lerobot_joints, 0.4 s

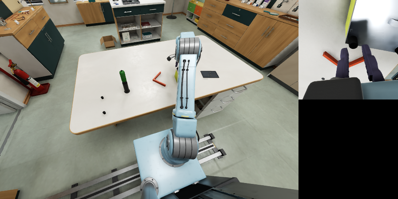R joints 21 50 -9 65 -17 80 20, 633 -281 881, -4 0 -100, -96 -29 4, 24. Torso joints 430. Base. Camera 9 163 1408, 55 -17 -82, -30 -95 0
{"j1.pos": 21.2, "j2.pos": 50.2, "j3.pos": -9.4, "j4.pos": 64.8, "j5.pos": -16.5, "j6.pos": 80.2, "j7.pos": 20.3, "grip.pos": 34, "t1.pos": 430.4, "forward.pos": 0.0, "left.pos": 0.0, "turn_left.pos": 0.0}

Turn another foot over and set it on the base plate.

{"j1.pos": 12.3, "j2.pos": 40.7, "j3.pos": -9.5, "j4.pos": 84.6, "j5.pos": -14.2, "j6.pos": 64.8, "j7.pos": 28.3, "grip.pos": 47, "t1.pos": 430.3, "forward.pos": 0.0, "left.pos": 0.0, "turn_left.pos": 0.0}
